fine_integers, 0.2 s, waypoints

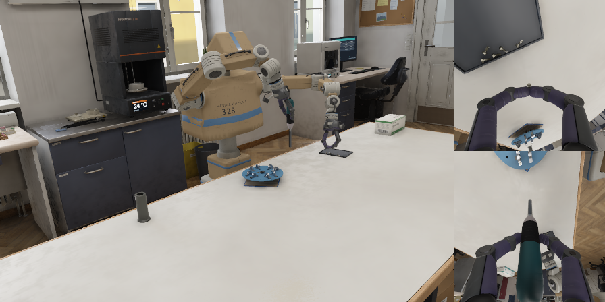R 452 7 267, 13 36 -92, -94 35 1, 24, tips 0 -19 145, 0 21 146. L 486 266 53, 24 -35 -91, 95 -10 29, 0, tips 0 7 130, 0 -7 130. Base. Camera 1536 -1216 643, -75 59 -31, 63 77 -7
45245,704,26662,-15950,23057,3333,2398,0,-1946,14546,0,2113,14558,48639,26634,5315,20507,17647,-738,0,0,693,12960,0,-663,13029,0,0,0

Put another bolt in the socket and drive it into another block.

45185,1006,26847,-15939,23038,3340,910,0,796,13226,0,-1983,12162,48334,24778,5578,17215,19857,-1694,0,0,476,12810,0,-236,12782,2,-4,-4
